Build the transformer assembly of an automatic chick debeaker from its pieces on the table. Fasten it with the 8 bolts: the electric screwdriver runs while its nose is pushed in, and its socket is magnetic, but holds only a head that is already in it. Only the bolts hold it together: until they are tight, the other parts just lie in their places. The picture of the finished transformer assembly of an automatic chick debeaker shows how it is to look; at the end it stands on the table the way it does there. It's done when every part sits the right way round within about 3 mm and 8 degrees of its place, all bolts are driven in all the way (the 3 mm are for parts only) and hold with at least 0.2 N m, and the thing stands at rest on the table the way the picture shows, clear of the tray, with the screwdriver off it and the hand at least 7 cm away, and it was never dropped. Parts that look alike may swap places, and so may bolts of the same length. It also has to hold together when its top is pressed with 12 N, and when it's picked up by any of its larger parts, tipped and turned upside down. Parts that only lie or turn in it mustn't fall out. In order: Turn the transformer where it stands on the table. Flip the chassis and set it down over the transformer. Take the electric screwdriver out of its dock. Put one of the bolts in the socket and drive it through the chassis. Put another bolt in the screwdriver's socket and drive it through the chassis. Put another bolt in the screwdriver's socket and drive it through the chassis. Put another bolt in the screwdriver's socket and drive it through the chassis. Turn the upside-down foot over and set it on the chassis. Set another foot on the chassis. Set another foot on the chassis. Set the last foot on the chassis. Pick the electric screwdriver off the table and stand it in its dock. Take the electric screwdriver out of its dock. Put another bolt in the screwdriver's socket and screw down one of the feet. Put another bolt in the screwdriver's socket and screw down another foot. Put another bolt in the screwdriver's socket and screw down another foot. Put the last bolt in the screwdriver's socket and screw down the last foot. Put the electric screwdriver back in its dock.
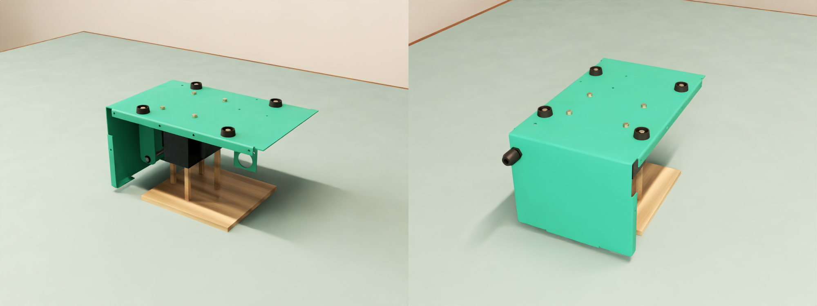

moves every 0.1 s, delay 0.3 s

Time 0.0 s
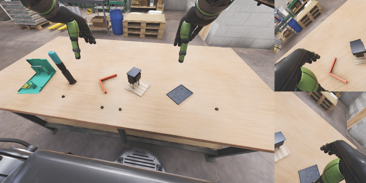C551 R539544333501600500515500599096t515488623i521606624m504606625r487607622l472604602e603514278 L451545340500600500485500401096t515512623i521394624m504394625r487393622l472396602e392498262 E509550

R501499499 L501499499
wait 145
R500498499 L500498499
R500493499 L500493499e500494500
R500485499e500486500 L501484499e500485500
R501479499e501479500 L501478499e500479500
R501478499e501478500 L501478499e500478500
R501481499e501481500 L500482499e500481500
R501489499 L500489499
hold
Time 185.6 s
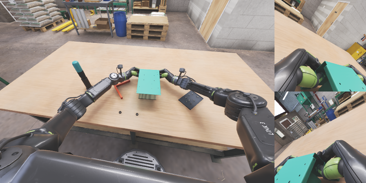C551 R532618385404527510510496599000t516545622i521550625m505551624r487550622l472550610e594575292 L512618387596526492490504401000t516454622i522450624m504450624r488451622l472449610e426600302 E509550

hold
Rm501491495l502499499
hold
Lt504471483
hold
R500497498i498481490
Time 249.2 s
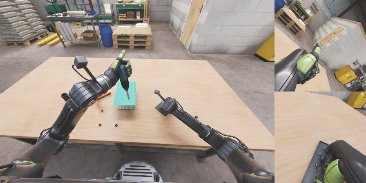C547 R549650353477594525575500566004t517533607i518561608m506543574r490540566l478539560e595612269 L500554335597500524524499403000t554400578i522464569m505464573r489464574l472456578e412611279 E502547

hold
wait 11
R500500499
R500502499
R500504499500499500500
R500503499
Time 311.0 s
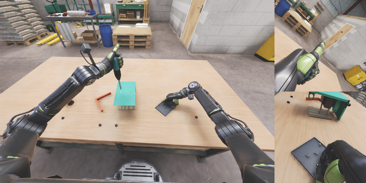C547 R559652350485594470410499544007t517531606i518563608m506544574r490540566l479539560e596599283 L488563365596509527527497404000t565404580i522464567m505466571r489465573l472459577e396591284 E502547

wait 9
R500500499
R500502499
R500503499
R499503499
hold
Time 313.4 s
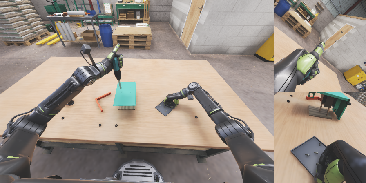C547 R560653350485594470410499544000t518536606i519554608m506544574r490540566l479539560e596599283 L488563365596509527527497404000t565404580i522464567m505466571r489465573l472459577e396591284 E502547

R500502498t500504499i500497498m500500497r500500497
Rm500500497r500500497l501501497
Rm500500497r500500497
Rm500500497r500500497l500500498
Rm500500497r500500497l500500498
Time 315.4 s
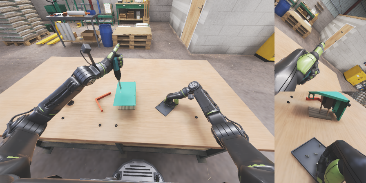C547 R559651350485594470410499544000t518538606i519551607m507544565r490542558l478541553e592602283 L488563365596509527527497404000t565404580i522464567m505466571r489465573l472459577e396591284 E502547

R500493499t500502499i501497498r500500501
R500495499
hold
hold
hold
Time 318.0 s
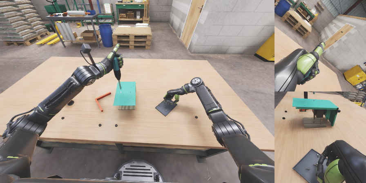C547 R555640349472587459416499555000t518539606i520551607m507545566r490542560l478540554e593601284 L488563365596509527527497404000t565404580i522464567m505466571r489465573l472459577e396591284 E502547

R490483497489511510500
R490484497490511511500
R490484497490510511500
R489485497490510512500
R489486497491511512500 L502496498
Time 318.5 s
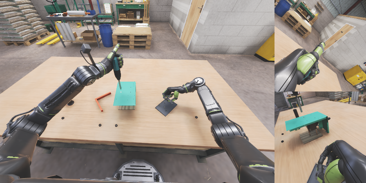C547 R549630348448569450430499571000t518539606i520551607m507545566r490542560l478540554e592603282 L488563365596509527527497404000t565404580i522464567m505466571r489465573l472459577e396591284 E502547

R490487497492511512500 L505492497
R490487497492511513500 L511486495
R490488497492511513500 L518480494
R489488496493511513500t501502499 L525474492
R489488496494510514500 L530468490e525490525
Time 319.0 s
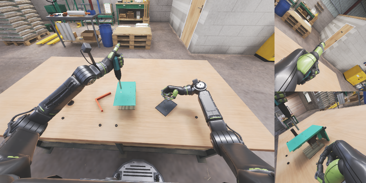C547 R542622347425546452446499584000t518539606i520551607m507545566r490542560l478540554e591609276 L489561365596509527527497404000t565404580i522464567m505466571r489465573l472459577e397591285 E502547

R489489497494510515500 L532465489
R490490497495510515500i500497499 L533465490e530483528
R490492497495509515500 L534468490
R491493497495508516500t500502499 L535470489499501501500
R492493497496507517500 L536473487499504501500e531481519
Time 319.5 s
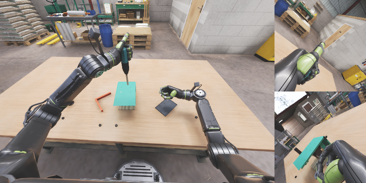C547 R536615347408519465464500593000t518538606i520551607m507545566r490542560l478540554e587618267 L503548361596509527527497404000t565404580i522464567m505466571r489465573l472459577e409588296 E502547

R492495497497506517500e482511487 L538479486500506501500e528482515
R491495497497506517500 L540484485500507501500
R492495497496506517500e484510487 L542488484500508501500
R493494497497506516500e490506487 L539489485500509501500
R493495498497505514500e494504489 L533491487500508501500
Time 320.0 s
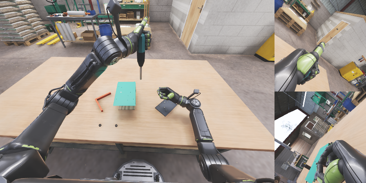C547 R531610346403487478478499598000t518538606i519551608m507545566r490542560l478540554e578625258 L523533355597510522522497403000t565404580i522464567m505466571r489465573l472459577e426579308 E502547

R494496498497504511500e495503492 L525492489500506500500
R496497498498503507500 L517494492500504501500
R497498498500502504500e498501498 L509496495
L502497497500501501500
hold
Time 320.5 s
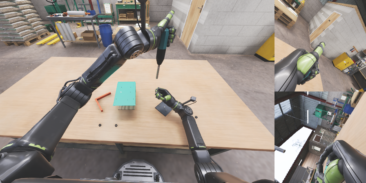C547 R527607346409460489488501599000t518538606i519551608m507545566r490542560l478540554e572629251 L543529348599510508508497400000t565404580i522464567m505466571r489465573l472459577e440574312 E502547

R499499499500500500500
hold
hold
hold
hold
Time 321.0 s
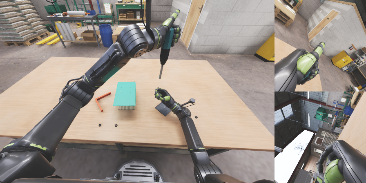C547 R527607346410456491490500599000t518538606i519551608m507545566r490542560l478540554e572629250 L545528347599510505506497400000t565404580i522464567m505466571r489465573l472459577e442573312 E502547

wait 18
R499499499500499500500 L499499499
R499499499500498500500 L499503498500501501500
R500499499500497500500 L499508498500502501500
R500499500501496499500 L500515498500504501500e492510497
R499499500501495499500 L500522497500505501500
R499498499501494500500 L499527497500506501500e488515494
R499498499501494500500 L499529497501506502500
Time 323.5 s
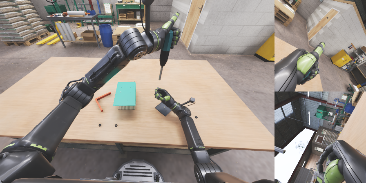C547 R527607346411456488486500599000t518538606i519551608m507545566r490542560l478540554e572629252 L545531347599510503504497400000t565404580i522464567m505466571r489465573l472459577e441574312 E502547

R499498499500495499500 L499527497501505502500
R499499499500497499500 L500522497500504501500
L500516497500503501500
L499510498e494503498
L499505498
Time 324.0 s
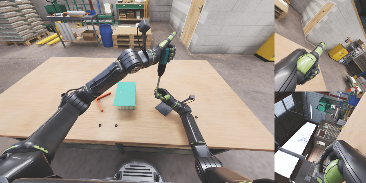C547 R527607346412458479477500597000t518538606i519551608m507545566r490542560l478540554e574627256 L546546345599512493493498400000t565404580i522464567m505466571r489465573l472459577e436583308 E502547

L499502498
hold
R499498499
hold
hold
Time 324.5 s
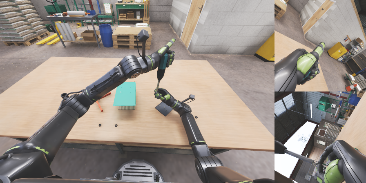C547 R527607346412458478476499597000t518538606i519551608m507545566r490542560l478540554e574627257 L546551345599512491492497400000t565404580i522464567m505466571r489465573l472459577e434586307 E502547

hold
hold
Rt499502499
hold
hold
Rt500502499
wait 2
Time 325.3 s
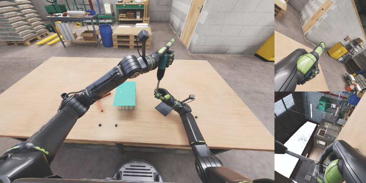C547 R527607346412458478476499597000t518538606i519551608m507545566r490542560l478540554e574627257 L546551345599512491492497400000t565404580i522464567m505466571r489465573l472459577e434586307 E502547

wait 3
L499499499
L499501499
L499503499
L499503498
L499501498
L499500499
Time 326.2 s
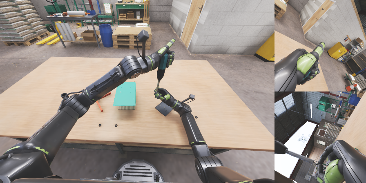C547 R527607346412458478476499597000t517538606i519551608m507545566r490542560l478540554e574627257 L546552345599512491492497400000t565404580i522464567m505466571r489465573l472459577e434587307 E502547

L499500499
L499500499
hold
L500499499
R499498499501500497500 Ll500501498
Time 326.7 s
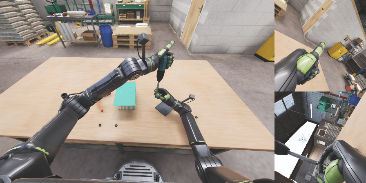C547 R527607346412458478476499597000t517538606i519551608m507545566r490542560l478540554e574627257 L546553345599512491492497400000t565404580i522464567m505466571r489465573l472459577e434588306 E502547

R500498499502500492500 L500499498
R501498499503500489500 L500500498
R501498499503500488500 L499500498
R501498499503500489500 Ll500501498
R500498499503500491500t501502499 L498499499
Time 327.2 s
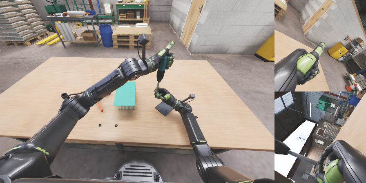C547 R527607346410463478476499597000t517538606i519551608m507545566r490542560l478540554e576626257 L546554345599512492492497400000t565404580i522464567m505466571r489465573l472459577e434588306 E502547

R500498499502500494500 Li500498495
hold
R499498499 L499498499
L499496499l500501497
L499494499
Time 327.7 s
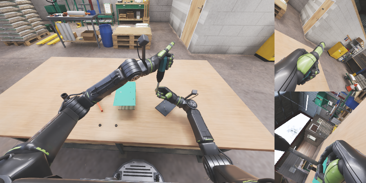C547 R528607346405481477476499597000t518538606i519551608m507545566r490542560l478540554e582624258 L546555345599512491492497400000t565404580i522464567m505466571r489465573l472459577e434588306 E502547

L499491499
R499499499 L499489498
Rt500503499 L498488498
L498489498
R499499499 L499489498
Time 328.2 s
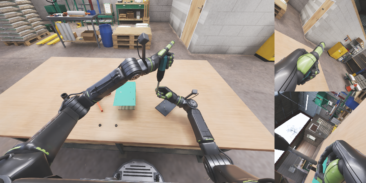C547 R528607346405481476476499597000t518538606i519551608m507545566r490542560l478540554e582623258 L546553345599512492492497400000t565404580i522464567m505466571r489465573l472459577e434588306 E502547

L499498499
Rt500503499
L498501499
hold
hold
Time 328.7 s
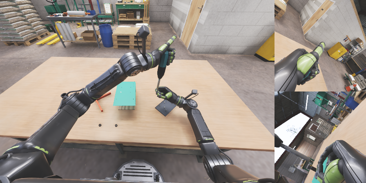C547 R528607346405481476476499597000t518539606i520550607m507545566r490542560l478540554e582623258 L546549345599512491492498400000t565404580i522465567m505466571r489465573l472459577e435585307 E502547

hold
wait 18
L495499502500499501500
L491501505500498501500
L483504511500496501500
L476506517500494501500
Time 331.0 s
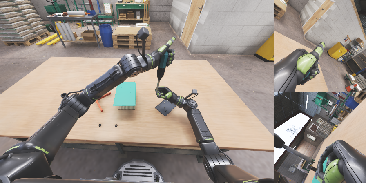C547 R528607346405481476476499597000t518540606i519550607m507545566r490542560l478540554e582623258 L546550345599512491492497400000t565404580i522465567m505466571r489465573l472459577e435586307 E502547

R499499499500500498500 L469509523501492501500
R499499499501501497500 L464511526501491501500e478506491
R499500499501502494500 L462511527500491500500
R500502498501503490500 L462510527500490500500e478504491
R501503498502504486500 L461510527500490501500
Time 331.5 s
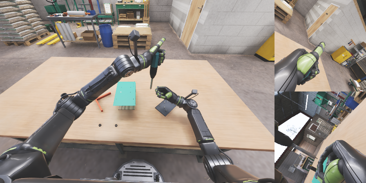C547 R528607346405482476476499597000t518540606i519550607m507545566r490542560l478540554e583623258 L536553353599512501501498400000t565404580i522465567m505466571r489465573l472459577e429588305 E502547

R501504498503504484500 L462510526500491501500
R500504498503504483500 L466510524500491501500
R500503499503505483500 L470511522500492501500
R500503499502505485500 L478510515500494501500
R500502499502504487500 L485509510500496501500
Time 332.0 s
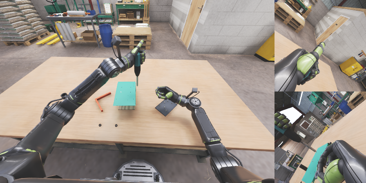C547 R528610346402502482482500598000t518540606i519550607m507545566r490542560l478540554e589621256 L515560369598512518518498402000t565404580i522465567m505466571r489465573l472460577e417591299 E502547

R500501499502502490500 L492508504e496501497
R500500499501501493500 L497506501
L500505499
R500499499500501499500 L500502498
L500500498
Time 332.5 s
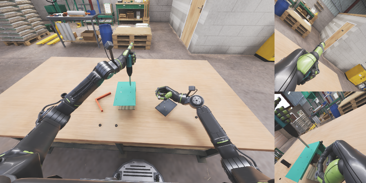C547 R528613346405528489489500599000t518540606i519550607m507545566r490542560l478540554e597617256 L504566378595512527528498404000t565404580i522465567m505466571r489465573l472460577e414594296 E502547

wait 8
L499498499
hold
hold
hold
hold
hold
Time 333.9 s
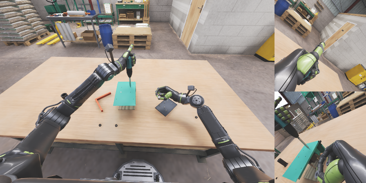C547 R528613346406531490490500599000t518540606i519550607m507545566r490542560l478540554e598616256 L504568378595512527528498404000t565404580i522464567m505466571r489465573l472460577e414595295 E502547

hold
hold
hold
hold
hold
hold
hold
L501499498
L502499498
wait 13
L500499498
L500500498
L499501499
L499501499
L499501499
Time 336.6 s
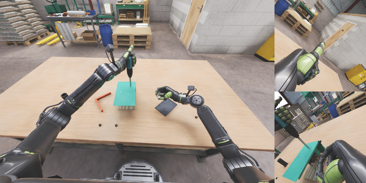C547 R528613346406531490490500599000t518540606i519550607m507545566r490542560l478540554e598616256 L505569378595512527528498404000t565404580i522465567m505466571r489465573l472460577e414595295 E502547

hold
hold
L500498498
hold
hold
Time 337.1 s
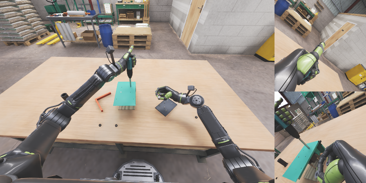C547 R528613346406531490490500599000t518540606i519550607m507545566r490542560l478540554e598616256 L505570378595512527528498404000t565404580i522465567m505466571r489465573l472460577e414596295 E502547

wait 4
L499501499
L499505499
L500508499
L500511499
L499510499i500498495r499499495
L499508500
hold
